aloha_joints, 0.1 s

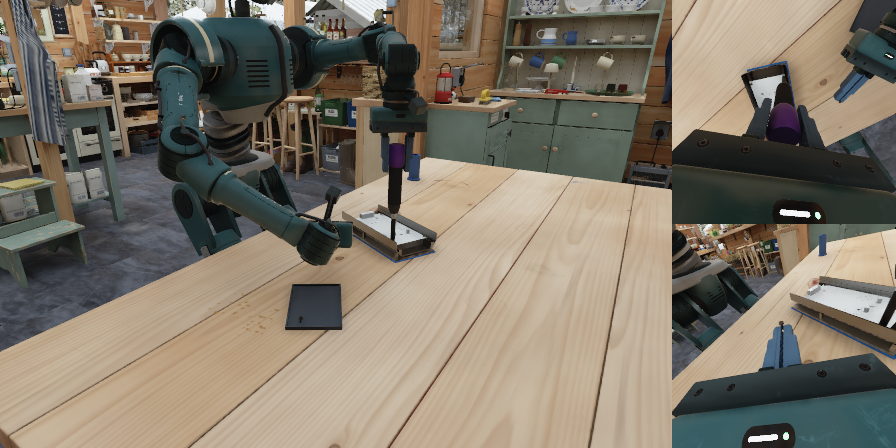R joints 52 38 -77 54 -36 95 -118, 414 -168 76, -48 84 -23, 87 50 0, 2. L joints 98 -9 -105 50 -74 83 6, 528 -81 211, 0 0 -100, -79 -62 0, 35. Torso joints 402. Base. Camera 939 -918 436, -52 77 -36, 83 56 0
[1.705, -0.162, -1.833, 0.880, -1.290, 1.445, 0.102, 0.31, 0.901, 0.661, -1.337, 0.945, -0.631, 1.664, -2.066, 0.02, 0.402, 0.000, 0.000, 0.000]

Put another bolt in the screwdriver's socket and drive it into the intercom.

[1.739, -0.158, -1.812, 0.891, -1.273, 1.476, 0.109, 0.00, 0.901, 0.660, -1.337, 0.945, -0.631, 1.664, -2.067, 0.00, 0.403, 0.000, 0.000, 0.000]
